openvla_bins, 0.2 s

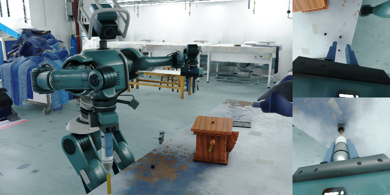R -113 150 882, 2 97 24, 37 21 -91, 32. L 240 -41 1624, 2 97 24, -78 -13 61, 25. Base. Camera 623, -2 -97 -24

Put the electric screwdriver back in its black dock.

126 148 133 128 128 128 0 128 128 128 128 128 128 59 128 128 128
